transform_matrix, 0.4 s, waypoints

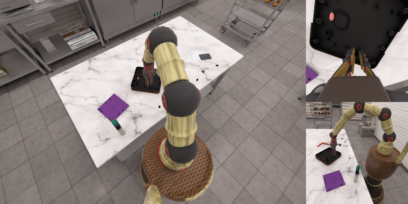R 581 -252 65, 0 0 -100, -39 -92 0, 14. Base. Camera 30 147 982, 38 -30 -88, -62 -78 0
matrix: 0.921 -0.390 0.001 0.581 -0.390 -0.921 0.001 -0.252 0.001 -0.001 -1.000 0.065; gripper: 0.014
base: 0.000 0.000 0.000

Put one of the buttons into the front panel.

matrix: 0.921 -0.390 0.001 0.580 -0.390 -0.921 0.001 -0.251 0.000 -0.001 -1.000 0.060; gripper: 0.009
